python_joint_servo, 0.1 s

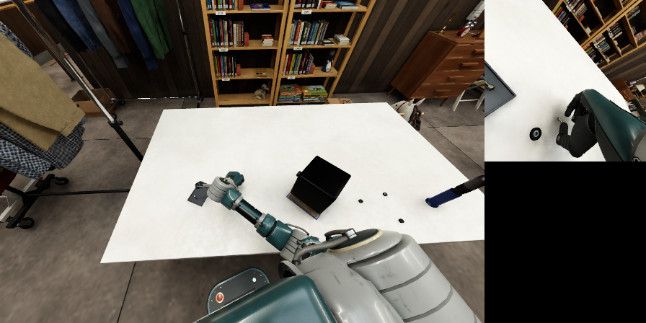R joints 9 11 -31 96 -27 -88 60, 495 -142 14, -3 -19 -98, 83 -55 8, 5, tips 18 33 107, 18 62 108, 6 44 74, -10 40 66, -21 39 59. Torso joints 760. Base. Head -22 52. Camera 122 -30 714, 57 -23 -79, -38 -93 0
arm.servo_j([0.163, 0.198, -0.540, 1.682, -0.472, -1.537, 1.049])
arm.gripper.move(0.005)
arm.move_thumb(0.018, 0.033, 0.107)
arm.move_index(0.018, 0.062, 0.108)
arm.move_middle(0.006, 0.044, 0.074)
arm.move_ring(-0.010, 0.040, 0.066)
arm.move_little(-0.021, 0.039, 0.059)
torso.move(0.760)
base.move(0.000, 0.000, 0.000)
head.move(-0.386, 0.909)

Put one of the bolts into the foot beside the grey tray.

arm.servo_j([0.254, 0.165, -0.616, 1.558, -0.519, -1.660, 1.074])
arm.move_index(0.018, 0.061, 0.108)
arm.move_middle(0.006, 0.044, 0.073)
arm.move_ring(-0.010, 0.040, 0.065)
head.move(-0.388, 0.909)
